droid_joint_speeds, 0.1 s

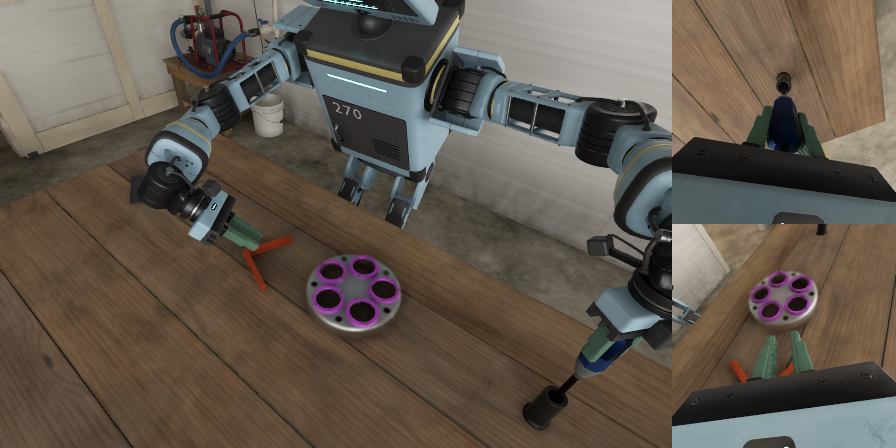R joints 103 8 -75 42 -55 86 -89, 583 21 162, -38 71 -59, 88 48 0, 20. L joints 142 65 -117 54 -80 93 -148, 510 642 245, 0 0 -100, -71 70 1, 33. Torso joints 402. Base. Camera 962 460 713, -63 -39 -67, -56 83 4

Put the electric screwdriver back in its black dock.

[0.00, 0.00, 0.00, 0.00, 0.00, 0.00, 0.00, 0.82, 0.00, 0.00, 0.00, 0.00, 0.00, 0.00, 0.00, 1.00, 0.000, 0.000, 0.000, 0.00]
